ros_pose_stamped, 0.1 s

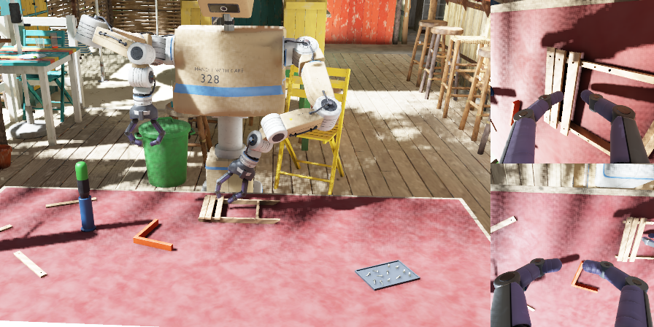R 348 -253 224, 0 0 -100, 0 100 0, 27, tips 0 -22 130, 0 21 130. L 352 12 47, 0 -50 -87, -19 85 -49, 25, tips 0 21 146, 0 -20 147. Base. Camera 1978 175 828, -93 -5 -37, -6 100 0
right_pose: {position: {x: 0.3478, y: -0.2528, z: 0.2243}, orientation: {x: 0.001, y: 1.000, z: 0.001, w: 0.002}}
right_gripper: {position: 0.0268}
right_thumb: {thumb_x: 0.0000, thumb_y: -0.0220, thumb_z: 0.1300}
right_index: {index_x: 0.0000, index_y: 0.0214, index_z: 0.1303}
left_pose: {position: {x: 0.3515, y: 0.0121, z: 0.0474}, orientation: {x: 0.094, y: -0.962, z: 0.255, w: 0.023}}
left_gripper: {position: 0.0249}
left_thumb: {thumb_x: 0.0000, thumb_y: 0.0211, thumb_z: 0.1463}
left_index: {index_x: 0.0000, index_y: -0.0204, index_z: 0.1468}
base: {forward: 0.0000, left: 0.0000, turn_left: 0.000}

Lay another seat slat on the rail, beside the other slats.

right_thumb: {thumb_x: 0.0000, thumb_y: -0.0219, thumb_z: 0.1300}
left_pose: {position: {x: 0.3549, y: 0.0160, z: 0.0531}, orientation: {x: 0.247, y: -0.934, z: 0.251, w: 0.065}}
left_gripper: {position: 0.0373}
left_thumb: {thumb_x: 0.0000, thumb_y: 0.0291, thumb_z: 0.1463}
left_index: {index_x: 0.0000, index_y: -0.0294, index_z: 0.1468}
base: {forward: 0.0000, left: -0.0001, turn_left: 0.000}
